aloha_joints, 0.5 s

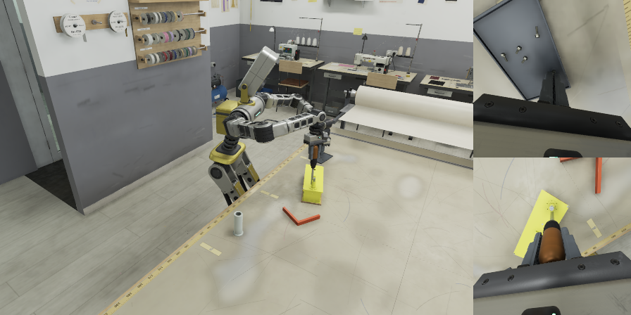R joints 108 41 -95 92 -82 97 -90, 485 -207 249, 6 -8 -100, -64 -76 2, 33. L joints 76 55 -94 88 -97 74 -114, 473 315 15, 0 0 -100, -53 85 0, 2. Torso joints 355. Base. Camera 639 -1623 982, -33 81 -48, 93 38 1
[1.334, 0.958, -1.646, 1.532, -1.699, 1.297, -1.981, 0.01, 1.888, 0.712, -1.663, 1.600, -1.424, 1.700, -1.563, 0.30, 0.355, 0.000, 0.000, 0.000]

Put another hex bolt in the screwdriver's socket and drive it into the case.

[1.333, 0.959, -1.647, 1.532, -1.700, 1.295, -1.981, 0.00, 1.860, 0.722, -1.643, 1.489, -1.371, 1.709, -1.669, 0.00, 0.355, 0.000, 0.000, 0.000]
